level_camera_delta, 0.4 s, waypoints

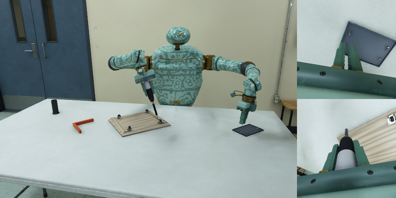R -1 354 1220, 28 95 -10, -95 26 -19, 31. L 506 509 1154, -12 99 4, 80 7 60, 9. Base. Camera 578, -1 30 95, 100 2 0

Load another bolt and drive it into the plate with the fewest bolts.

R399504470507500522469 L534530485493513487501 B500500500
